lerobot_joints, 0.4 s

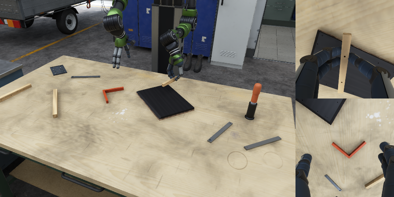R joints -19 63 14 14 -115 21, 650 5 237, -1 0 -100, 100 0 -1, 126, tips 0 -75 146, 12 74 147, -12 74 147. L joints -3 -1 97 -36 -83 -107, 481 259 102, -1 -3 -100, 36 93 -3, 9, tips 0 13 145, 12 -13 146, -12 -13 146. Torso joints 727. Base. Camera 1730 632 764, -78 -34 -53, -40 92 0
{"right_j1.pos": -19.4, "right_j2.pos": 63.2, "right_j3.pos": 13.9, "right_j4.pos": 13.6, "right_j5.pos": -114.9, "right_j6.pos": 21.0, "right_grip.pos": 100, "right_thumb_x.pos": 0.0, "right_thumb_y.pos": -74.8, "right_thumb_z.pos": 145.6, "right_index_x.pos": 11.5, "right_index_y.pos": 73.6, "right_index_z.pos": 146.7, "right_middle_x.pos": -11.5, "right_middle_y.pos": 73.6, "right_middle_z.pos": 146.7, "left_j1.pos": -3.4, "left_j2.pos": -1.0, "left_j3.pos": 96.5, "left_j4.pos": -36.5, "left_j5.pos": -83.3, "left_j6.pos": -107.4, "left_grip.pos": 7, "left_thumb_x.pos": 0.0, "left_thumb_y.pos": 13.3, "left_thumb_z.pos": 145.1, "left_index_x.pos": 11.5, "left_index_y.pos": -12.8, "left_index_z.pos": 146.3, "left_middle_x.pos": -11.5, "left_middle_y.pos": -13.1, "left_middle_z.pos": 146.3, "t1.pos": 727.2, "forward.pos": 0.0, "left.pos": 0.0, "turn_left.pos": 0.0}

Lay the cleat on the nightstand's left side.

{"right_j1.pos": -19.4, "right_j2.pos": 63.9, "right_j3.pos": 12.6, "right_j4.pos": 13.5, "right_j5.pos": -114.2, "right_j6.pos": 20.8, "right_grip.pos": 100, "right_thumb_x.pos": 0.0, "right_thumb_y.pos": -74.8, "right_thumb_z.pos": 145.6, "right_index_x.pos": 11.5, "right_index_y.pos": 73.6, "right_index_z.pos": 146.8, "right_middle_x.pos": -11.5, "right_middle_y.pos": 73.6, "right_middle_z.pos": 146.8, "left_j1.pos": -12.6, "left_j2.pos": 0.1, "left_j3.pos": 96.6, "left_j4.pos": -33.7, "left_j5.pos": -79.1, "left_j6.pos": -114.7, "left_grip.pos": 0, "left_thumb_x.pos": 0.0, "left_thumb_y.pos": 4.0, "left_thumb_z.pos": 141.8, "left_index_x.pos": 11.5, "left_index_y.pos": -4.0, "left_index_z.pos": 142.6, "left_middle_x.pos": -11.5, "left_middle_y.pos": -4.5, "left_middle_z.pos": 142.8, "t1.pos": 727.2, "forward.pos": 0.0, "left.pos": 0.0, "turn_left.pos": 0.0}
